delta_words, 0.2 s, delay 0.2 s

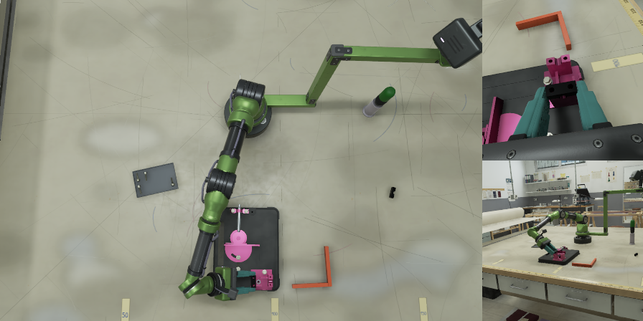R 37 1288 -159, 79 61 -2, -2 0 -100, 38. Camera 1364, 1 98 18, 100 -1 0

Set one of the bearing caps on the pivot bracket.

R down 2 away 1 close 12
